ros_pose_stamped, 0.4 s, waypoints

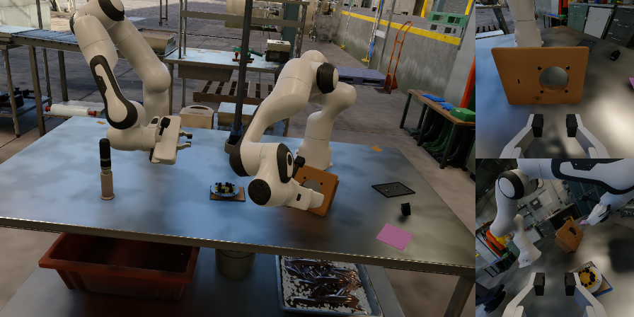R 409 -157 956, -1 100 8, 86 5 -50, 24. L 554 236 881, -80 50 -34, 53 85 0, 28. Camera 1668 50 1460, -91 -2 -40, -6 99 9
right_pose: {position: {x: 0.4085, y: -0.1571, z: 0.9557}, orientation: {x: -0.586, y: -0.340, z: -0.364, w: 0.639}}
right_gripper: {position: 0.0242}
left_pose: {position: {x: 0.5537, y: 0.2362, z: 0.8807}, orientation: {x: -0.227, y: -0.788, z: -0.157, w: 0.551}}
left_gripper: {position: 0.0280}

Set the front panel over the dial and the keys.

left_pose: {position: {x: 0.5092, y: 0.2614, z: 0.8602}, orientation: {x: -0.225, y: -0.789, z: -0.156, w: 0.550}}
